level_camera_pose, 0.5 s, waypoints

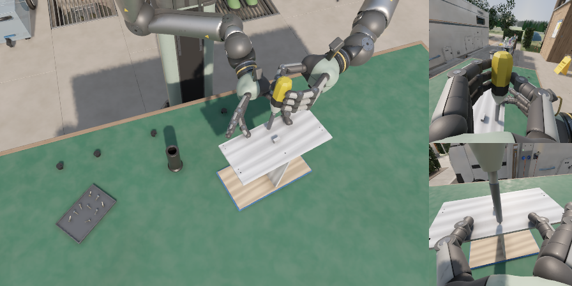R 151 667 427, 32 31 -90, -94 0 -34, 99, tips 0 -59 145, 23 103 129, 0 58 146, -23 102 129. L 162 524 424, -83 1 -56, -56 -1 83, 27, tips 0 23 144, 23 -21 147, 0 -21 146, -23 -21 146. Base. Camera 1634, 2 87 49, 100 -2 0
R538667357532531410406500466099t500500500i500500500m500500500r500500500 L540631356417501444444499583027t500500500i500500500m500500500r500500500 B500500500

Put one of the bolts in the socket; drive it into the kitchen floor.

R538667357533530411406500466099 L540632356417501445445500583012t500475489i500514495m500513496r500514495
